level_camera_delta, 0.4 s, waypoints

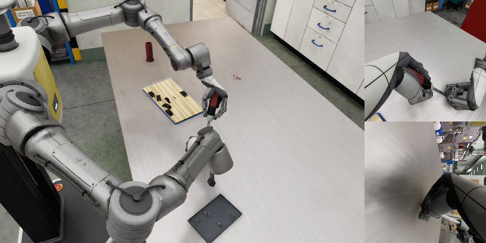R 79 783 701, 34 67 66, -89 0 47, 0, tips 19 46 121, 20 56 123, 7 48 70, -11 46 62. L 110 674 778, -26 81 -53, -96 -27 6, 20, tips 15 -30 134, 25 -66 134, 7 -66 134, -11 -47 60. Base. Camera 794, 0 67 74, 100 0 0

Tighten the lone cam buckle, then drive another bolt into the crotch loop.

R500500500t500502499i500497498m500500500r500500500 L511460529500500500485t491470489i498515494m500512495r500500500
